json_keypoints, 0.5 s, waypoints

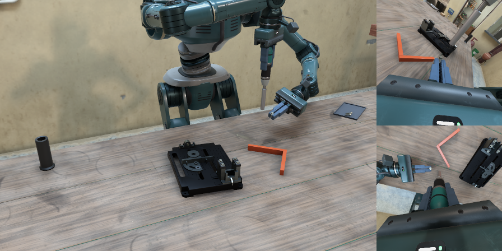R 411 36 296, 1 0 -100, 50 -87 0, 30. L 404 88 103, 26 -93 -28, -89 -34 30, 4. Base. Camera 1364 -634 655, -82 34 -45, 38 92 0
{"right": {"points": [409.3, 35.0, 415.9, 398.3, 57.1, 295.8, 423.2, 13.9, 296.0]}, "left": {"points": [373.6, 199.5, 136.5, 393.8, 84.3, 107.0, 414.9, 92.3, 99.9]}, "base": [0.0, 0.0, 0.000]}

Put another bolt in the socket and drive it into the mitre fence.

{"right": {"points": [411.1, 34.6, 416.6, 406.3, 43.7, 296.6, 416.3, 26.3, 296.5]}, "left": {"points": [379.4, 159.9, 127.2, 400.0, 43.0, 106.9, 419.6, 48.3, 106.8]}, "base": [0.0, 0.3, 0.000]}
